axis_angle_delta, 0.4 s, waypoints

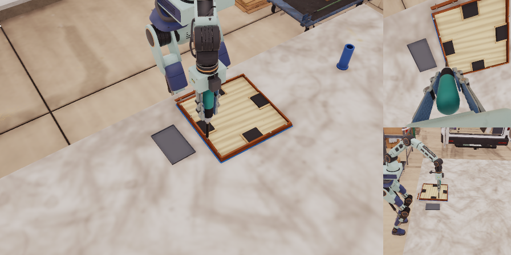R 556 -304 171, 4 1 -100, 6 100 1, 35. Base. Camera 1214 -796 1099, -53 34 -78, 56 83 -1

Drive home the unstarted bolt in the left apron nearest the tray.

position: 0.0 0.0 -0.2; gripper: 0.0
base: 0.0 0.0 0.0
